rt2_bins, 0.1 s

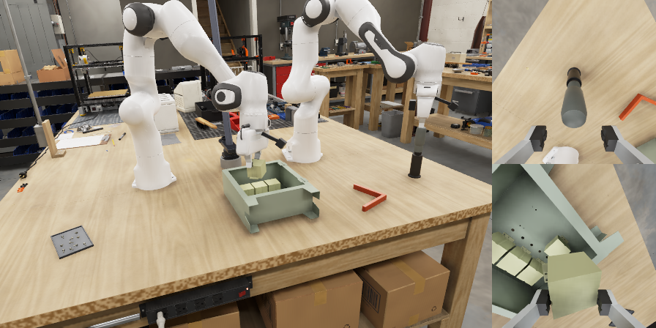R 469 -37 193, 16 -11 -98, 76 -62 20, 51. L 431 666 230, 0 0 -100, 70 -71 0, 62. Camera 1413 -333 582, -89 26 -37, 30 95 -5

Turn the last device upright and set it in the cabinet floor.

0 125 139 127 127 126 149 108 128 128 128 128 128 128 56
